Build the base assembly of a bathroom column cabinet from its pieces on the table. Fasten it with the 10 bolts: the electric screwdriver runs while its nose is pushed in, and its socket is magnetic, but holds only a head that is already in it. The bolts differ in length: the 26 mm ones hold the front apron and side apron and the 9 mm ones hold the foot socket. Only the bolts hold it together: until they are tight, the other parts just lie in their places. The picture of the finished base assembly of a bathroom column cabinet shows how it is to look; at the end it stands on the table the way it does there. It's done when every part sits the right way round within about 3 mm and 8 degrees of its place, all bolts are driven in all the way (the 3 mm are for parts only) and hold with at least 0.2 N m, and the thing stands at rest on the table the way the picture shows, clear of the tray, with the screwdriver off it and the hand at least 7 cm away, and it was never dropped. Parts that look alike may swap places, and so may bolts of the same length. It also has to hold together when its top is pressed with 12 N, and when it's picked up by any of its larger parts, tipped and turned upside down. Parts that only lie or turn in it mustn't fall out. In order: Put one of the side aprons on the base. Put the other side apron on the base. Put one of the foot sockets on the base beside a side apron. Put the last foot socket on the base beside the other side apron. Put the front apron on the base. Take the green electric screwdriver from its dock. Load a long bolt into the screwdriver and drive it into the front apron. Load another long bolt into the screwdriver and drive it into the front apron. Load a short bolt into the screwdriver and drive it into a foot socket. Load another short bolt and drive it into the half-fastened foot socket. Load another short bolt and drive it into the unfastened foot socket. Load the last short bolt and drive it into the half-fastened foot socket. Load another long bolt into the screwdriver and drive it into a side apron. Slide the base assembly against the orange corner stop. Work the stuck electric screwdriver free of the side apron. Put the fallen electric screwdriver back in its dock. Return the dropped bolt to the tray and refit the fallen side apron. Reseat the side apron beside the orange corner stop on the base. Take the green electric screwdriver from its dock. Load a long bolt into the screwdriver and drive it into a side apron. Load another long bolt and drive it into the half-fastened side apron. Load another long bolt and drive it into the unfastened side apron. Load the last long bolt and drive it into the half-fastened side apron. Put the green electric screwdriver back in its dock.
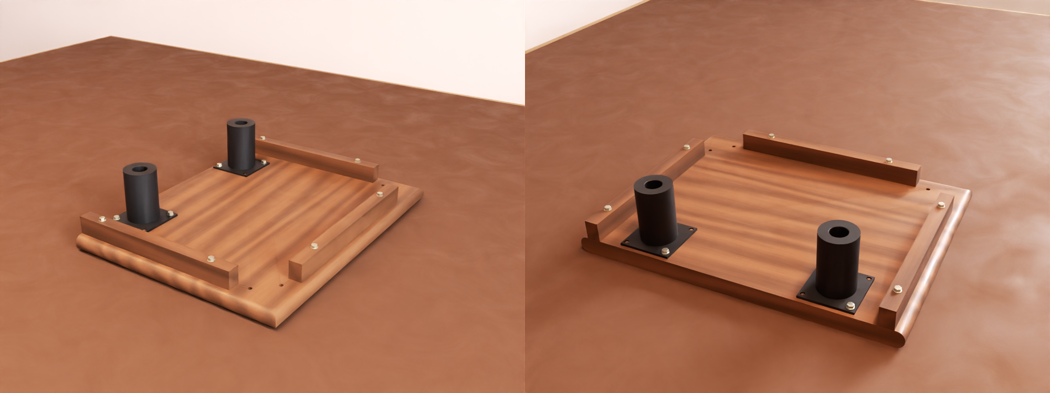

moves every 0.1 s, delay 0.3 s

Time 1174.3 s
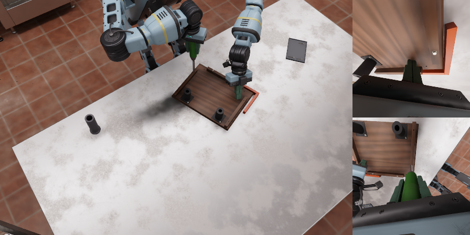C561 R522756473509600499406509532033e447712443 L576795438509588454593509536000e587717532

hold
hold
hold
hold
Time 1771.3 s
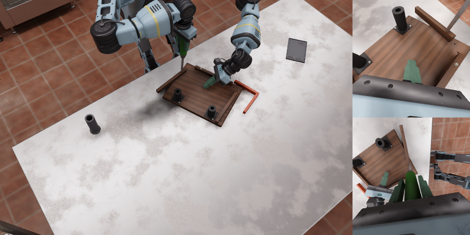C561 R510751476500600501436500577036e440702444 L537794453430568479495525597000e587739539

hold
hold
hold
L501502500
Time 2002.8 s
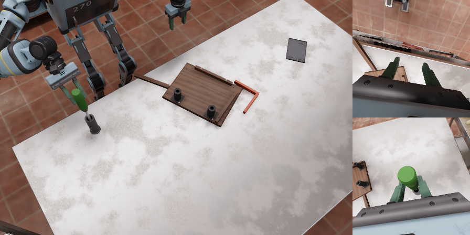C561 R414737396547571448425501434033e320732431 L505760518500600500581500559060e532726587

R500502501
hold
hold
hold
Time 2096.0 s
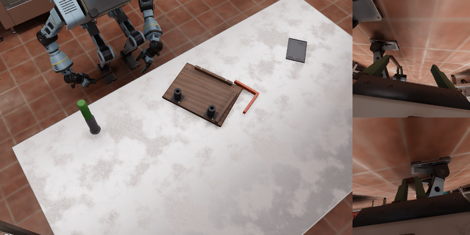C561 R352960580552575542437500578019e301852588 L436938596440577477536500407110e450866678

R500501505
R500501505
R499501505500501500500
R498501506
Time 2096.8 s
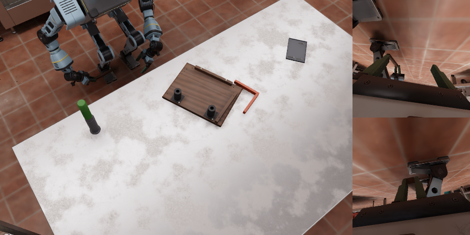C561 R351961584552575541438500579019e301851591 L436938596440577477536500407110e450866678

R500500506
R500500506
R500500505500500500500
R500500499
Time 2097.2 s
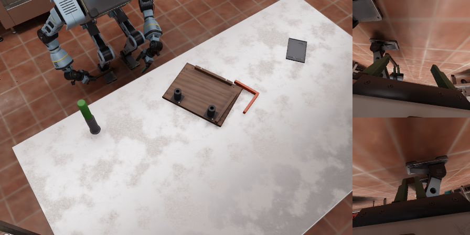C561 R351961587553574541439500579019e301851592 L436938596440577477536500407110e450866678

hold
hold
hold
hold
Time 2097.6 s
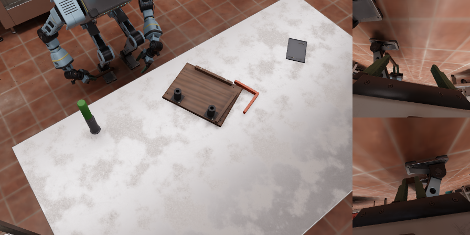C561 R351961587553575541439500579019e301851593 L436938596440577477536500407110e450866678

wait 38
R500499500
R500499501
R500500503
R501501503
R501501503
R502500503
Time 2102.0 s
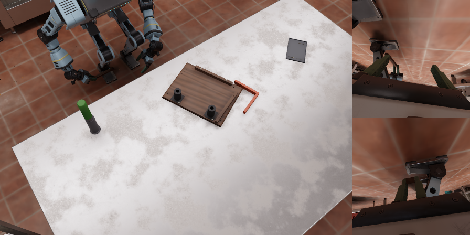C561 R351961587553575540439500580019e301851593 L436938596440577477536500407110e450866678

R502500503
R503500503
R503500502
R503500502
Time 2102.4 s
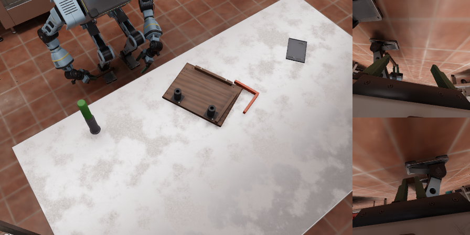C561 R352961588553575540440500580019e302851593 L436938596440577477536500407110e450866678

R503500502
R503500502
R503500502
R503499502
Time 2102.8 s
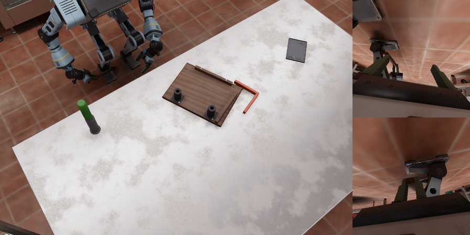C561 R353961589553575540440500580019e302851594 L436938596440577477536500407110e450866678

R503499503
R502499503
R502499503
R502499503
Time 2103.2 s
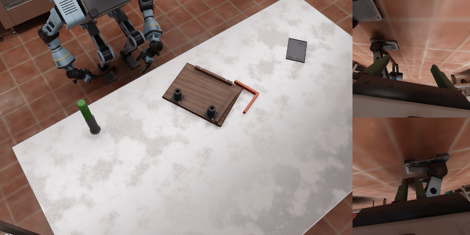C561 R354961590553575540439500579019e302851594 L436938596440577477536500407110e450866678

R502499504
R503500503
R499500500500500500500
R498500499500499500500
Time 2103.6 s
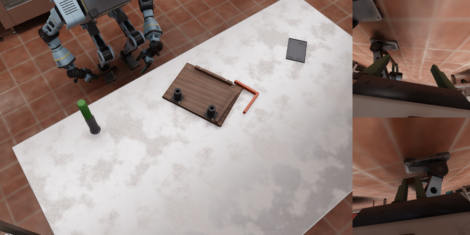C561 R355961590553575540440500580019e302851595 L436938596440577477536500407110e450866678

hold
hold
hold
hold
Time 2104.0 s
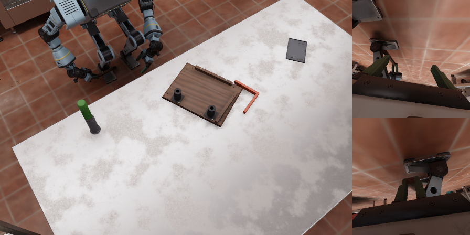C561 R355961591553575540440500580019e302851595 L436938596440577477536500407110e450866678

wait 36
R499500500501500499500
R499501500
R499501500
R500502499500499500500
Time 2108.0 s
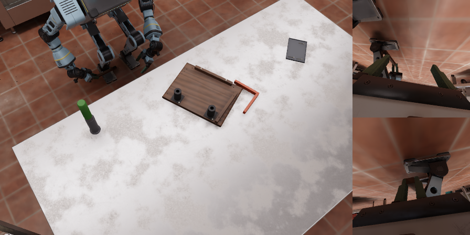C561 R355961590553575540440500580019e302851595 L436938596440577477536500407110e450866678

R499502499
hold
R500501500
hold
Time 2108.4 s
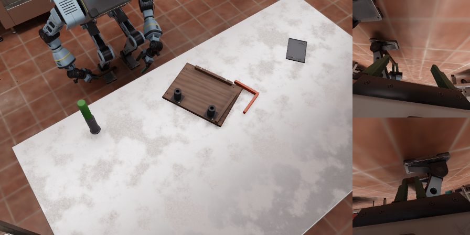C561 R355962590553574541439500579019e303852594 L436938596440577477536500407110e450866678

R500501499
R500502499
R500502500
R499502500
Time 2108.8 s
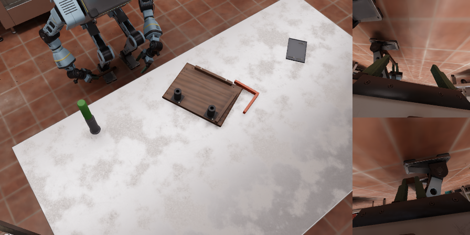C561 R355962590553574541439500579019e303852594 L436938596440577477536500407110e450866678

R499502500
hold
R500502501
R500503501
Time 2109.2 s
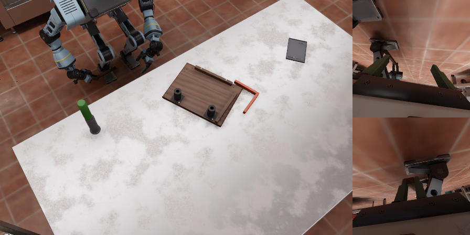C561 R354963590553574541439500579019e304853593 L436938596440577477536500407110e450866678

R500502501
R500502501
hold
hold
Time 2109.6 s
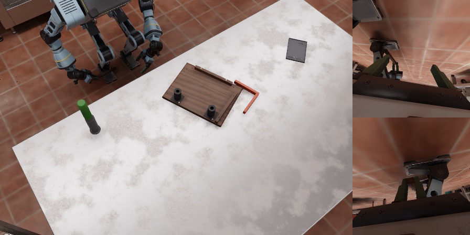C561 R354964590553574541439500579019e305853593 L436938596440577477536500407110e450866678

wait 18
R501500501
R502499501
R503499502
R503500502
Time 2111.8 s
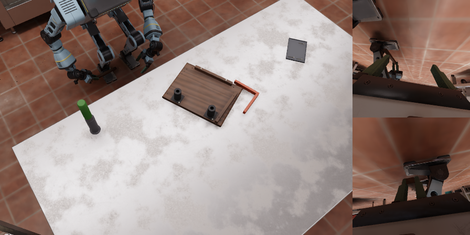C561 R355965591553574541439500579019e305854593 L436938596440577477536500407110e450866678

R503500503
R503500502
R502500502
R503499501
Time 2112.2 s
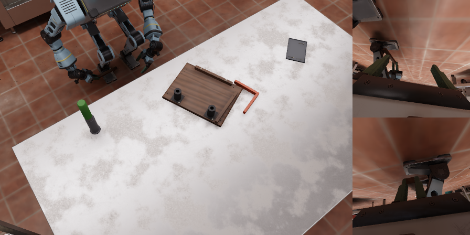C561 R356964592553574541439500579019e305854594 L436938596440577477536500407110e450866678

R503499502
R503500502
R503500502
R503500502
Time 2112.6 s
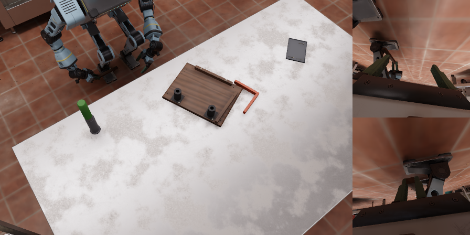C561 R357964592553574541439500579019e305854594 L436938596440577477536500407110e450866678

R503500502
R503500502
R503500501
R502501502
